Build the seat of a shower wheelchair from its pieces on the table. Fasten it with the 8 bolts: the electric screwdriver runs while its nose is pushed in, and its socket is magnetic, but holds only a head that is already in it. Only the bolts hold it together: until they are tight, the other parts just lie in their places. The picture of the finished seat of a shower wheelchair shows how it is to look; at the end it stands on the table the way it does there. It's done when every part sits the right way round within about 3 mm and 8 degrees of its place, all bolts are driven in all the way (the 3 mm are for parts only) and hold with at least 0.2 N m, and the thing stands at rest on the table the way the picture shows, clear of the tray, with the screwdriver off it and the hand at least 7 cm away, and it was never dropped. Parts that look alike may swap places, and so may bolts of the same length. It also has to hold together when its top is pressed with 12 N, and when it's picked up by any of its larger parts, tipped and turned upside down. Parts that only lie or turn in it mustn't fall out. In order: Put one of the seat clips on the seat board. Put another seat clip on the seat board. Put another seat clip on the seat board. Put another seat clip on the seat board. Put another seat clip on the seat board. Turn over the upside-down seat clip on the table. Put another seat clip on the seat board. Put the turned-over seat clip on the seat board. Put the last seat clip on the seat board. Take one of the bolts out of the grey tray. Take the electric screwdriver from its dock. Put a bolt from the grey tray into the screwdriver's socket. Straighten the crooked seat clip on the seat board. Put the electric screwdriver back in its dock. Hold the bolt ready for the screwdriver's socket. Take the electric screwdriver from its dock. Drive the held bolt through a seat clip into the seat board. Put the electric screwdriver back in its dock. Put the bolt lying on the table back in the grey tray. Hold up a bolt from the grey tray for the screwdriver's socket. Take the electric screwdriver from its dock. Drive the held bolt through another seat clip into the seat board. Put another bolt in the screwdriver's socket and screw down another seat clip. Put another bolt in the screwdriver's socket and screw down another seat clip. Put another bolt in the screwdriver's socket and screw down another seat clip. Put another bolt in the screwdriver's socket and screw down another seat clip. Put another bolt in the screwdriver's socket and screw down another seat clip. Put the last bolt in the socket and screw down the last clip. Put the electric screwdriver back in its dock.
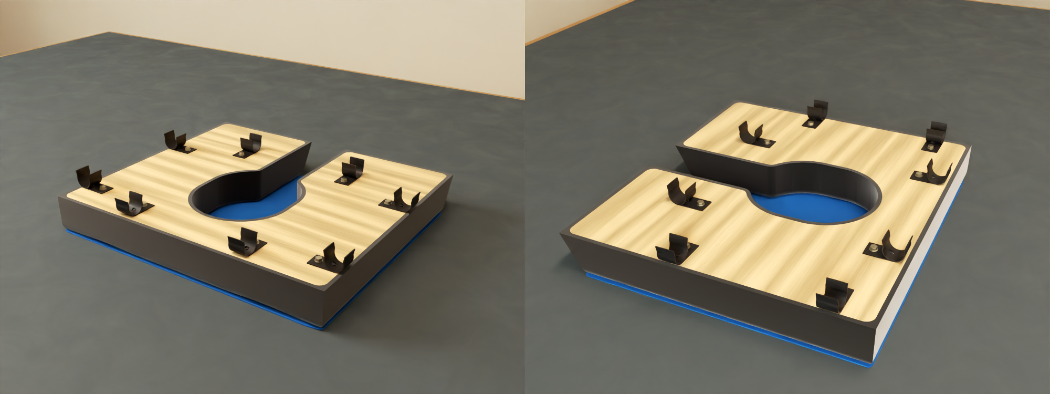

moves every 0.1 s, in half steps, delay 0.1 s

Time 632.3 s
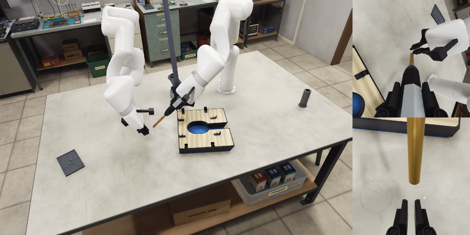C540 R447709474542591506513500401010e429594559 L486673479431572493430436532031e563593577

R503500496502500486500 L490512499
R502502498503500480500 L488512498
R504502499503500476500 L488512498
R504502499503500478500 L488512498
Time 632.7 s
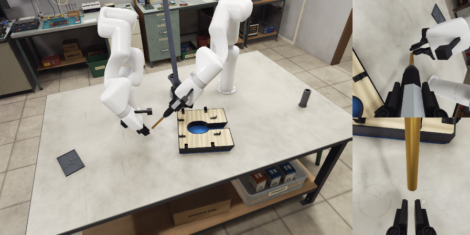C540 R447709474552585507513500401010e426592553 L484675479431572493430436532031e562594575

R504500499502500482500
R502500500502500488500
hold
hold
